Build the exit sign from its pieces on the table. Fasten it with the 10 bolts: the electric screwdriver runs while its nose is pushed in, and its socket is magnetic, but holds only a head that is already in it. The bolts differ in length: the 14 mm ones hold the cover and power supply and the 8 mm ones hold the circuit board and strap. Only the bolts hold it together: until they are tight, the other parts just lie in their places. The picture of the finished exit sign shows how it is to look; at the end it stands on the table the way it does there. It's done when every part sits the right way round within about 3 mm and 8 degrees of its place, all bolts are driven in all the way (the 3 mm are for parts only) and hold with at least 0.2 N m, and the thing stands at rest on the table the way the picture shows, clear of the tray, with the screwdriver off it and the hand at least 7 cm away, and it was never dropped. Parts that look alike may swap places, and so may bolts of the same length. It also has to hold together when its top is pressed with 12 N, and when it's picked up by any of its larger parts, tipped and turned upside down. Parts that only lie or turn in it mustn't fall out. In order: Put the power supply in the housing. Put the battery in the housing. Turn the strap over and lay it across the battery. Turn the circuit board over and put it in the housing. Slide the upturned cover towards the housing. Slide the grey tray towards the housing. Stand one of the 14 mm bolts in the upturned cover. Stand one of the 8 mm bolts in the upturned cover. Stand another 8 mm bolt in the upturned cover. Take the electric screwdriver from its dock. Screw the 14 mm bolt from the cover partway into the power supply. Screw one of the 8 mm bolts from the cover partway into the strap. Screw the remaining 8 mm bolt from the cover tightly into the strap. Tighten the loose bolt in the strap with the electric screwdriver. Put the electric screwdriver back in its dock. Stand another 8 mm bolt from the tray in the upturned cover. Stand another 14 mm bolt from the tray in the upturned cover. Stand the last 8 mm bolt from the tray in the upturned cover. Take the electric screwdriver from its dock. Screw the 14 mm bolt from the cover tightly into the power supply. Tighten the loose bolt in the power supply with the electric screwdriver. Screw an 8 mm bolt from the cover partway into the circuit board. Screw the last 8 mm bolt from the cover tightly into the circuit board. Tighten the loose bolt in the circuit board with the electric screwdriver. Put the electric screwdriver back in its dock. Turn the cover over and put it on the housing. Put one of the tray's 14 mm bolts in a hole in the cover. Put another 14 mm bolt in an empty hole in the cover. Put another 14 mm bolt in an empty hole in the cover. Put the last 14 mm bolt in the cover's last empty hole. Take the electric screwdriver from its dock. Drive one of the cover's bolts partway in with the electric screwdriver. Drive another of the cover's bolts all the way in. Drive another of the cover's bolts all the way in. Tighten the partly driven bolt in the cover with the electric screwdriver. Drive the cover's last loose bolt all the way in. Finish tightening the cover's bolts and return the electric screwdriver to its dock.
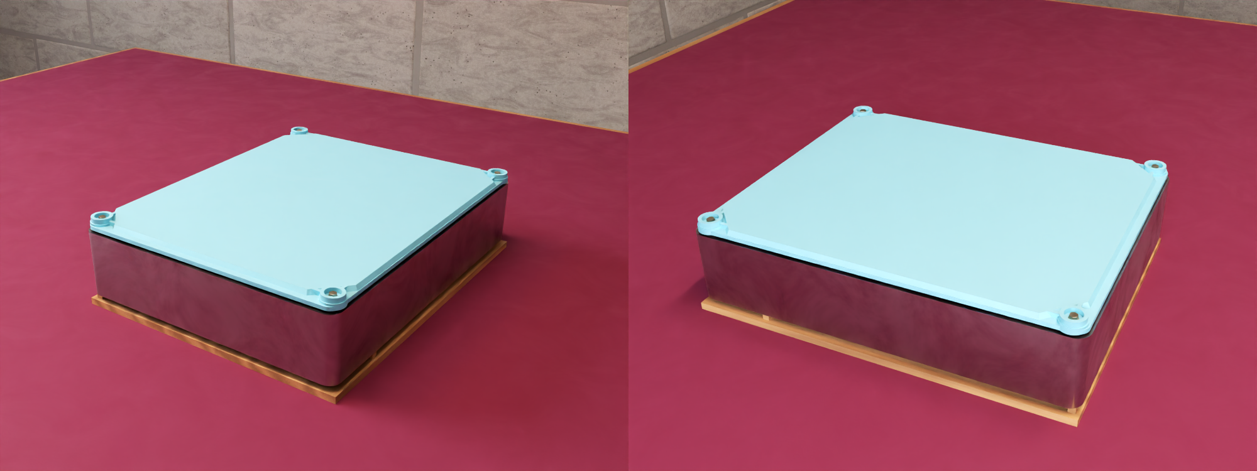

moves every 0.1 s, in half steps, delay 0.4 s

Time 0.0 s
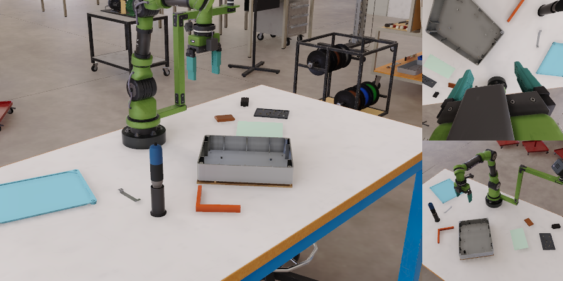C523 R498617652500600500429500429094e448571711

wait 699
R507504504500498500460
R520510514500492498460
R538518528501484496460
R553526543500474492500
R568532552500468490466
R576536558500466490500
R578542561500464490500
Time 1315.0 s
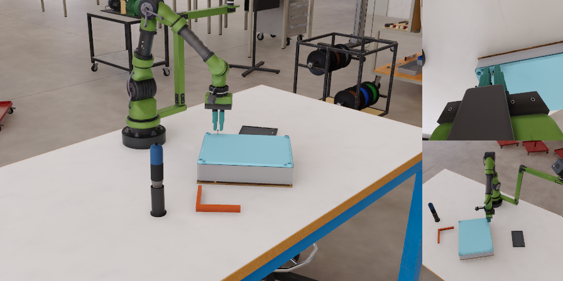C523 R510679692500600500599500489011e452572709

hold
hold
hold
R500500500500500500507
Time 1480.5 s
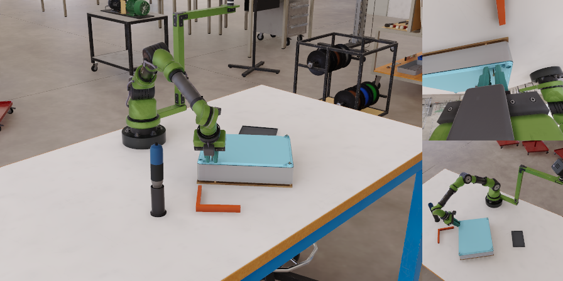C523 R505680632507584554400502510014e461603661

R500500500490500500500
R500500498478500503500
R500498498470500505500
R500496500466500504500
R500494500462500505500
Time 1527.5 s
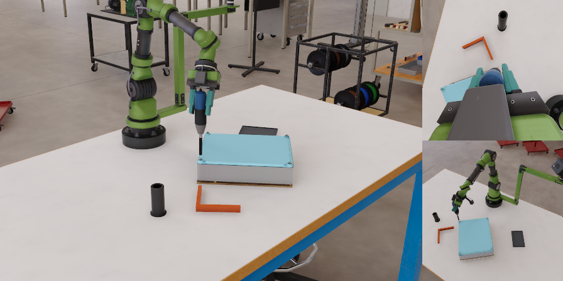C523 R495642631488588454404500526041e449572710

hold
hold
hold
R500502500
R500508500
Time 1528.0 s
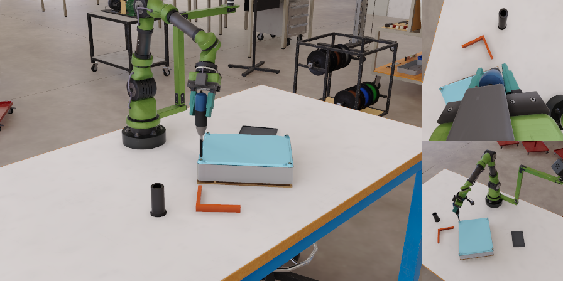C523 R495643631488588454403500526041e449572710

R500510500
R500508502
R500506502
R500506502
R500508502
R499510502
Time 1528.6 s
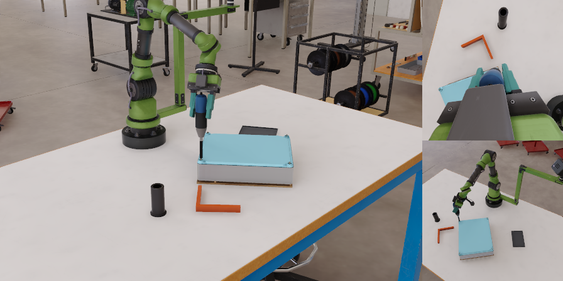C523 R495645631488588454403500526041e449572709

R498512500
R498512500
hold
R499508502
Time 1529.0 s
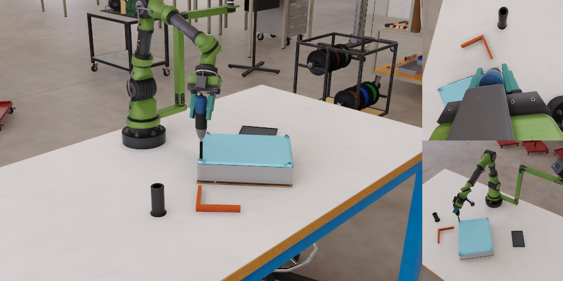C523 R495646631487588454403500526041e449572709

R496506501502500500500
R498506500
hold
hold
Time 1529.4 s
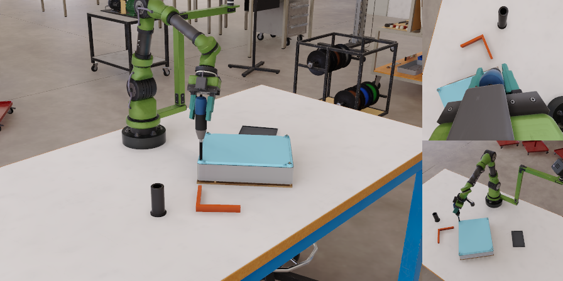C523 R495646631488588454403500526041e449572710

hold
hold
hold
hold
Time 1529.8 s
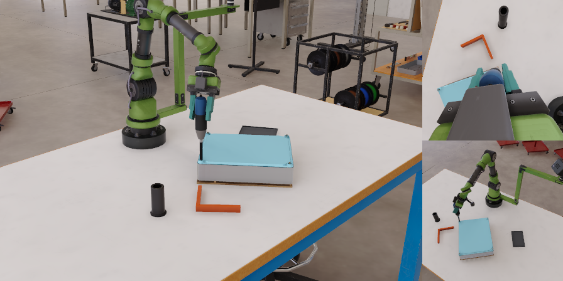C523 R495646631488588454403501526041e449572710

hold
hold
hold
hold
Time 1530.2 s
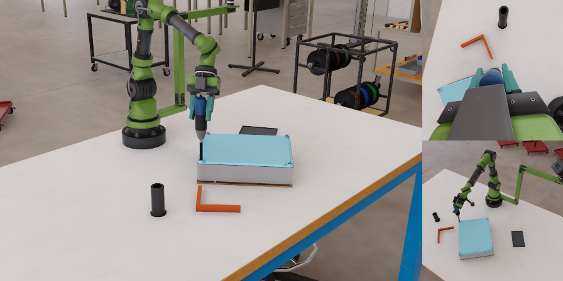C523 R495646631488588454403501526041e449572710

hold
hold
R500502500
R502496500
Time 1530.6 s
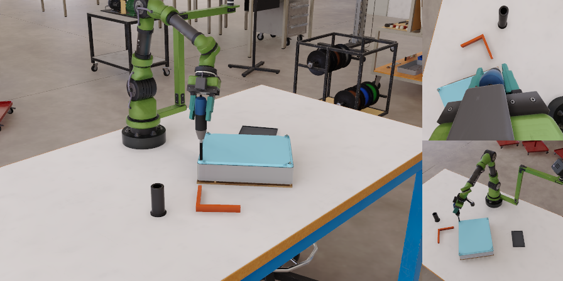C523 R495646631488588454403501526041e449572710

R502490500
R502484501
R500476500
R500476500
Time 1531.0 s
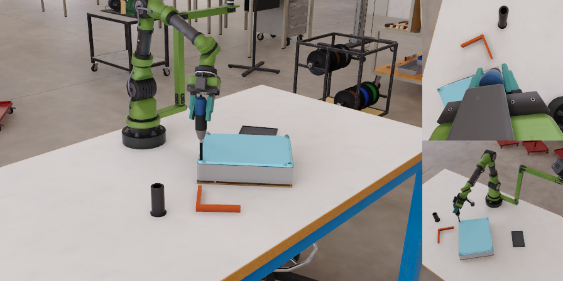C523 R495646631488588454403500526041e449572709

R500478498
R500480500
hold
R500494500
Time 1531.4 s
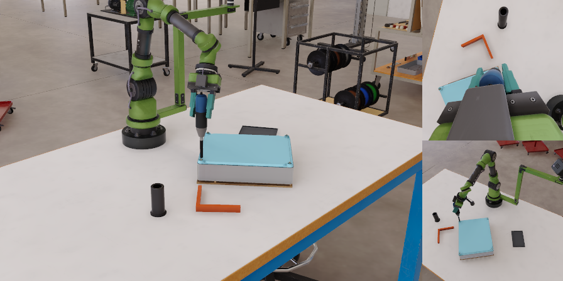C523 R495643631488588455403500526041e449572710

hold
hold
hold
hold
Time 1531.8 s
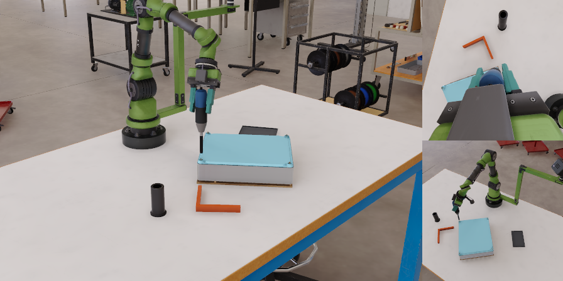C523 R495640631488588455403500526041e448572710

hold
hold
hold
hold
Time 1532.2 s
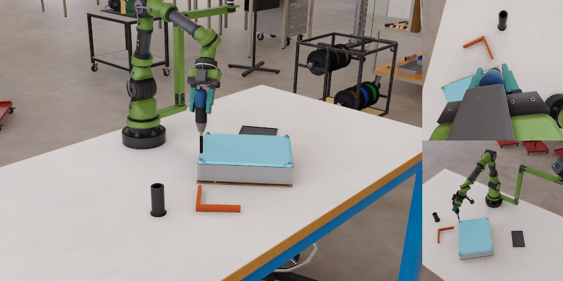C523 R495640631488588455403500526041e448572710

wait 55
R500494500
R500486500
R500476500
R500470500
R507470502500498500500
R528476512500496500500
R552486520500494500500
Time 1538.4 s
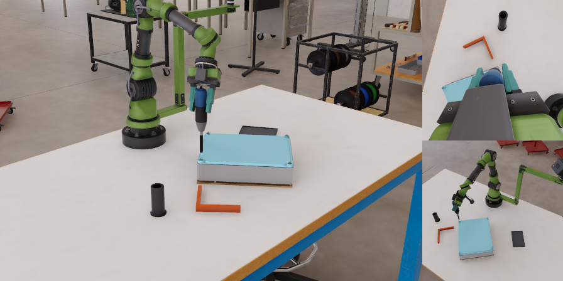C523 R495638631488588455403500526041e448571711

R575498529500490500500
R588504534500488500500
R596506539502488500500
R596506539502488500500
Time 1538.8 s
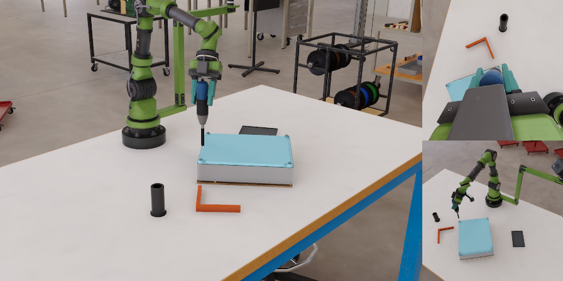C523 R499633633489588454403500524041e449572710

R595504543502488500500
R593502546500488500500e546518479
R590500550500488498500
R585502556500490498500
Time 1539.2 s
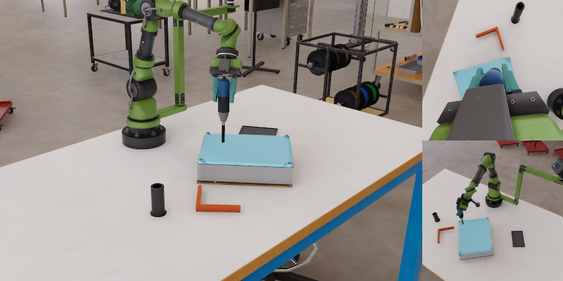C523 R519634640493589455401500516041e458574706

R581502563500490500500
R575502566500488500500
R572502567500488500500
R570502570500490500500
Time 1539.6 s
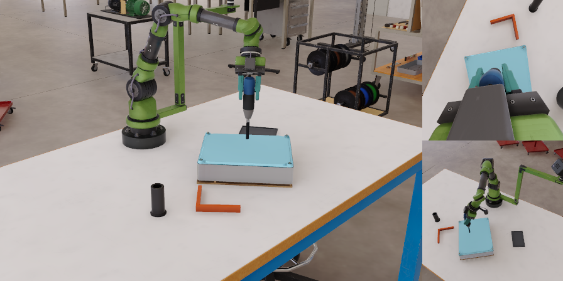C523 R539635650497589454400500507041e469578703

R571502572500490500500
R569502572501490498500
R562504563501490498500
R550506548500492500500
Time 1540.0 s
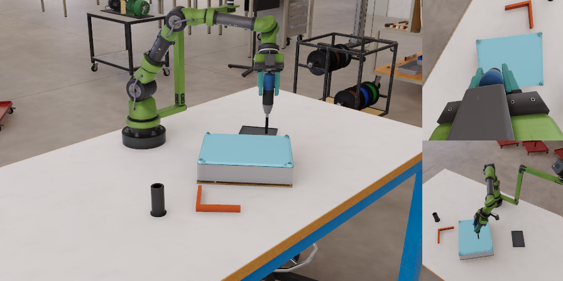C523 R555636665500589454400500499041e480584705

R529514526
R510518508
hold
hold
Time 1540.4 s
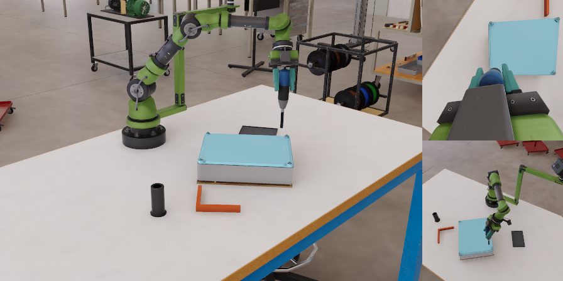C523 R569637679504589455400500492041e490591709

hold
hold
hold
hold
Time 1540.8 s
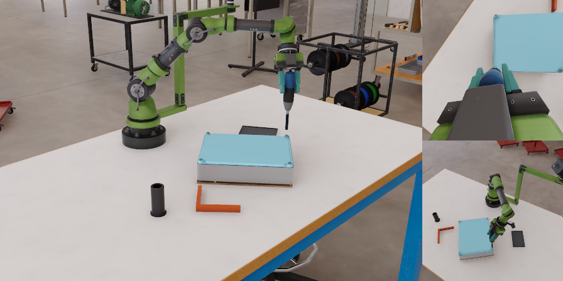C523 R572640681504589455400500491041e491592709

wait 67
R500502502
R500508502
R501514504
R500518502
R500516502
hold
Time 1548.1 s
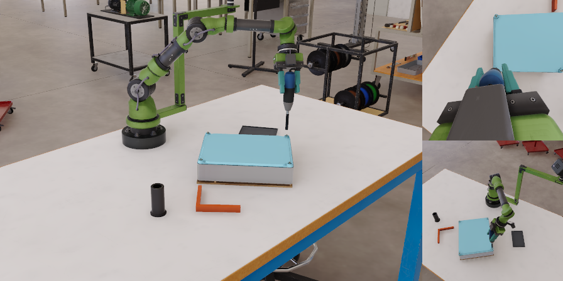C523 R572641681504589455400500491041e491592709

hold
hold
hold
R500498500
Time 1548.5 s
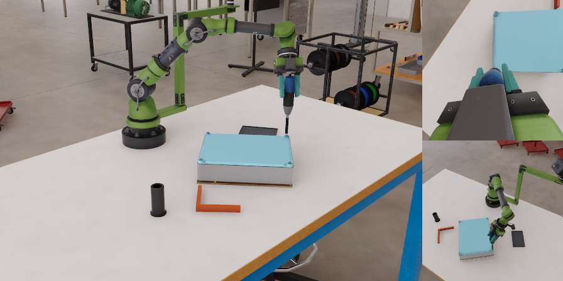C523 R572644682504589455400500491041e491592709

hold
R501500498
R501504498
R501506498
R500508498
R500508498
R500504500
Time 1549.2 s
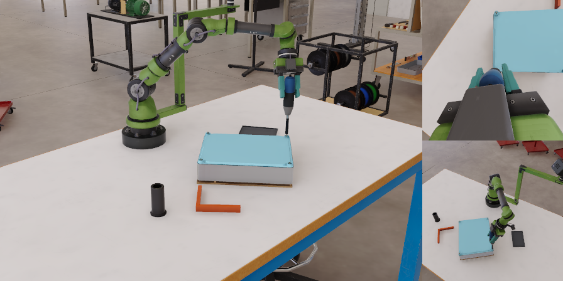C523 R572645681504589455400500491041e492592709

R500506500
R500508500
R500508502
R500510502
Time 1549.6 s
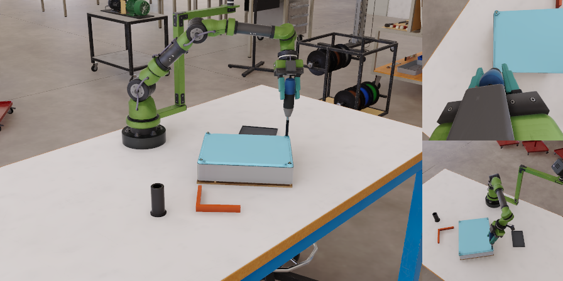C523 R572646681504589455400500491041e492592709

R499512502
R498512500
hold
R498510500
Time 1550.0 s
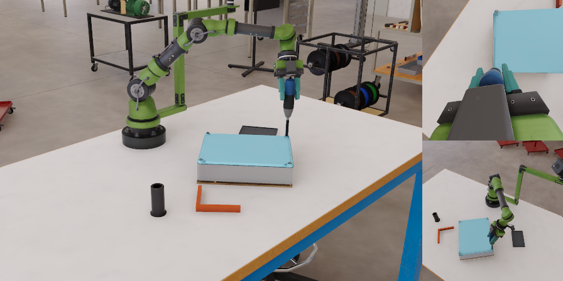C523 R572646681504589454400500491041e492592709

hold
hold
hold
hold
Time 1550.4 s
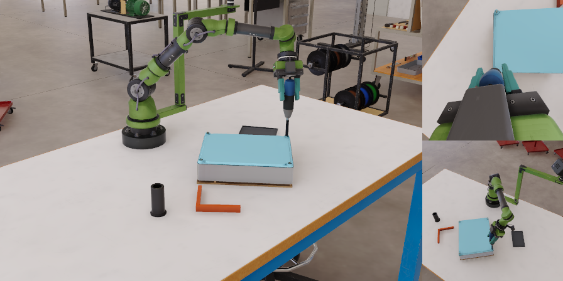C523 R572647681505589454400501491041e491592709

hold
hold
hold
hold
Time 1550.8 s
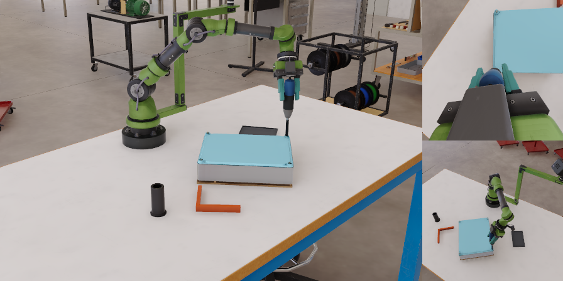C523 R572647681505589454400501491041e491592709

hold
hold
hold
R500510500
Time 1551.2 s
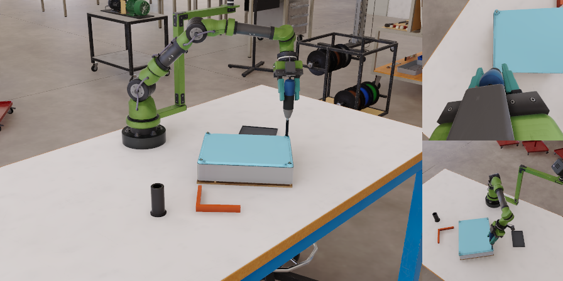C523 R572647681505589454400501491041e491592709

R500512500
hold
hold
R499510502
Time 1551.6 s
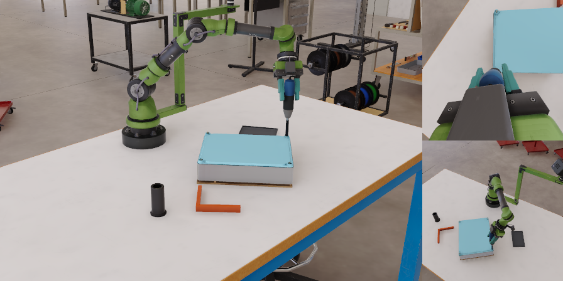C523 R572647681505589454400501491041e491592709

hold
hold
R500510500
hold
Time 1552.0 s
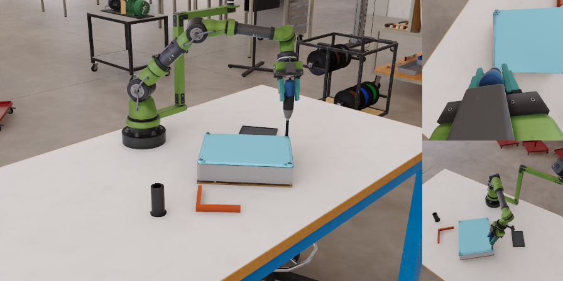C523 R572647681504589454400500491041e491592709

hold
R500510500
hold
hold
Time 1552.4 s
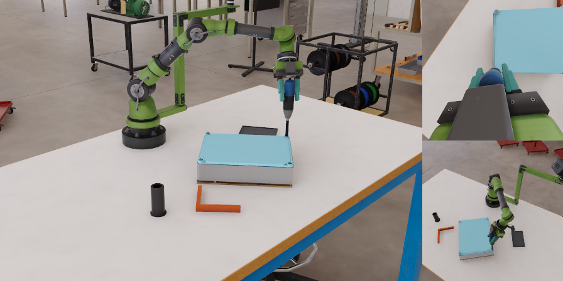C523 R572647681504589454400500491041e492592709

hold
R500510500
hold
hold
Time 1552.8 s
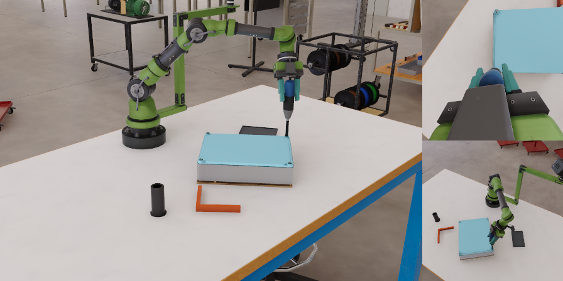C523 R572648681504589454400500491041e492592709

hold
hold
hold
hold
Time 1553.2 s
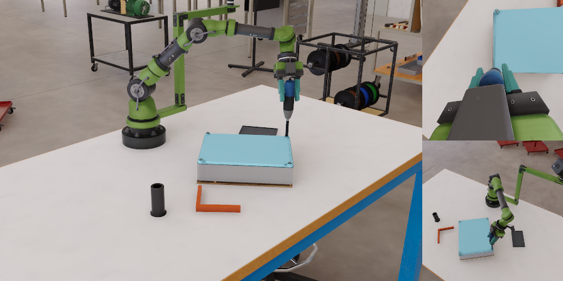C523 R572648681504589454400500491041e492592708

R500510500
R500512500
hold
hold
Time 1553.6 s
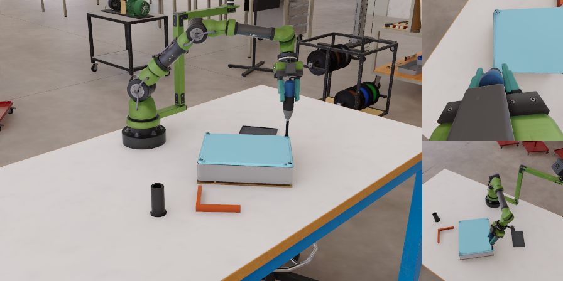C523 R572648681504589454400500491041e492592708

R498510500
hold
R499510502
hold
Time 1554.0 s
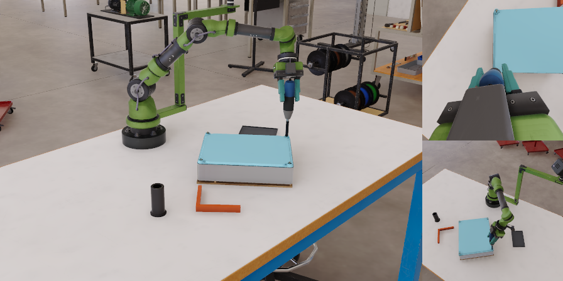C523 R572648681504589454400500491041e492592708

hold
hold
hold
hold
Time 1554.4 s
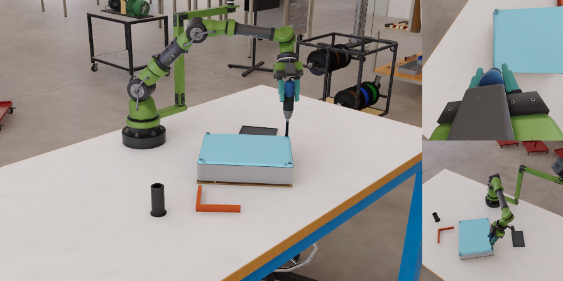C523 R572648682504589454400500491041e491592709

hold
hold
hold
hold
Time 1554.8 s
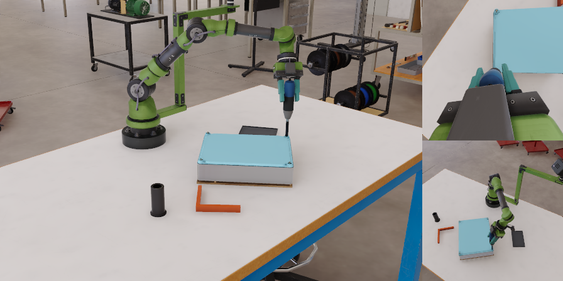C523 R572648682505589454400500490041e491592709

hold
hold
hold
hold
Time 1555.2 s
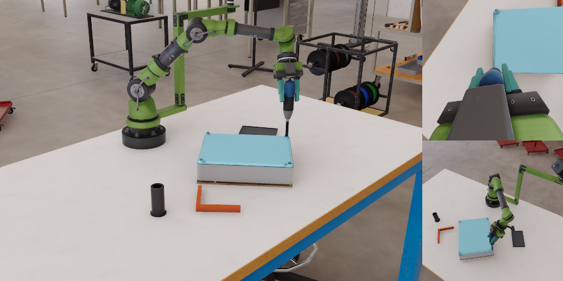C523 R572648682504589454400500491041e491592709

hold
hold
hold
hold
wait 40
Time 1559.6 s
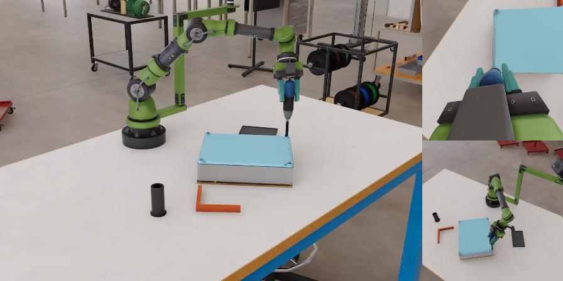C523 R572648682504589454400500491041e492592709

hold
R500508502
R500500500
R502490500
R500480500
R499470494500496500500
R498464474500488500500e486490483
R500474449500478500500
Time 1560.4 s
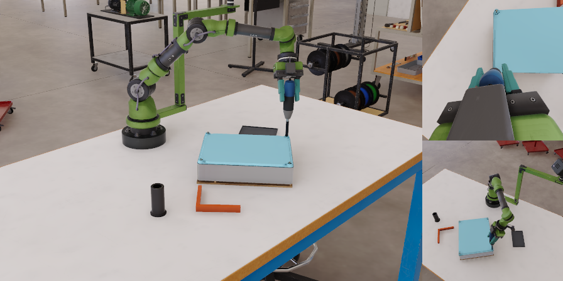C523 R572647681504589454400500491041e492592709

R499482426500468500500
R498488414500460500500
R497492402500458500500
R499492400500456498500
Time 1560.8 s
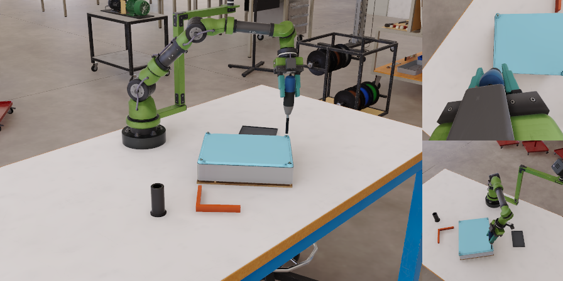C523 R572642677507589455401500485041e489591705

R497488402500456498500
R494488407500458500500
R495488409500458500500
R495488409500458500500
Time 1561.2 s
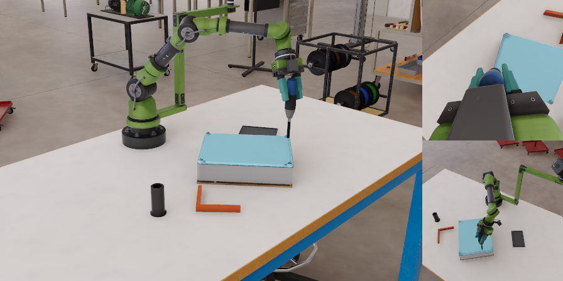C523 R571640658519589459410500457041e483589695

R496488415498462500500
R497492429498468500500
R498506459500482500500
R498514484500492500500
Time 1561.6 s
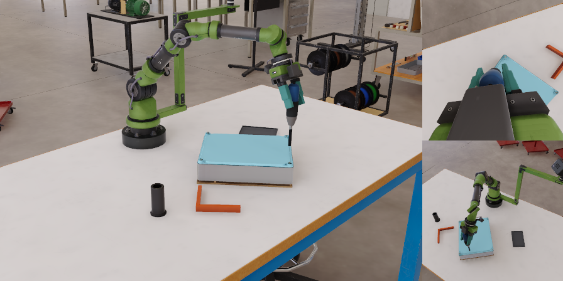C523 R571638638532589468428500431041e480594683

R502510500
hold
hold
hold
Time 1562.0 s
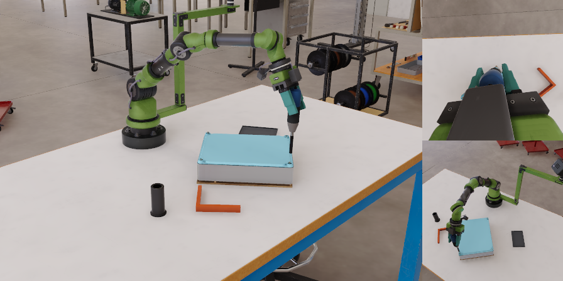C523 R570639625537589474442500418041e481599677

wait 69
R498502500
R497510503
R497514503
R498516500
